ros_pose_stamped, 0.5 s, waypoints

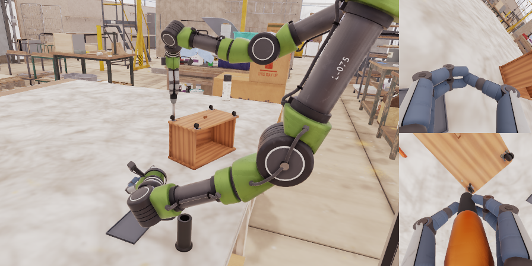R 781 -178 306, -2 -3 -100, -68 73 0, 20, tips 0 -18 145, 12 19 146, -12 19 146. L 638 195 96, 82 -40 -42, -16 -86 49, 0, tips 0 5 129, 12 -4 130, -12 -4 131. Base. Camera 69 776 565, 48 -80 -35, -85 -53 4
right_pose: {position: {x: 0.7813, y: -0.1776, z: 0.3064}, orientation: {x: 0.365, y: -0.931, z: 0.008, w: 0.016}}
right_gripper: {position: 0.0197}
right_thumb: {thumb_x: 0.0000, thumb_y: -0.0177, thumb_z: 0.1445}
right_index: {index_x: 0.0115, index_y: 0.0193, index_z: 0.1464}
right_middle: {middle_x: -0.0115, middle_y: 0.0189, middle_z: 0.1464}
left_pose: {position: {x: 0.6382, y: 0.1953, z: 0.0957}, orientation: {x: 0.842, y: 0.052, z: 0.468, w: 0.264}}
left_gripper: {position: 0.0000}
left_thumb: {thumb_x: 0.0000, thumb_y: 0.0047, thumb_z: 0.1293}
left_index: {index_x: 0.0115, index_y: -0.0039, index_z: 0.1304}
left_middle: {middle_x: -0.0115, middle_y: -0.0039, middle_z: 0.1310}
base: {forward: 0.0000, left: 0.0000, turn_left: 0.000}

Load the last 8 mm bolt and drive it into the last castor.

right_pose: {position: {x: 0.7792, y: -0.1788, z: 0.2965}, orientation: {x: 0.364, y: -0.931, z: 0.008, w: 0.021}}
right_gripper: {position: 0.0051}
right_thumb: {thumb_x: 0.0000, thumb_y: 0.0018, thumb_z: 0.1358}
right_index: {index_x: 0.0115, index_y: 0.0026, index_z: 0.1406}
right_middle: {middle_x: -0.0115, middle_y: 0.0012, middle_z: 0.1396}
left_pose: {position: {x: 0.6394, y: 0.1950, z: 0.0949}, orientation: {x: 0.842, y: 0.051, z: 0.468, w: 0.263}}
left_thumb: {thumb_x: 0.0000, thumb_y: 0.0048, thumb_z: 0.1294}
left_index: {index_x: 0.0115, index_y: -0.0040, index_z: 0.1304}
left_middle: {middle_x: -0.0115, middle_y: -0.0040, middle_z: 0.1300}
base: {forward: -0.0001, left: 0.0001, turn_left: 0.000}
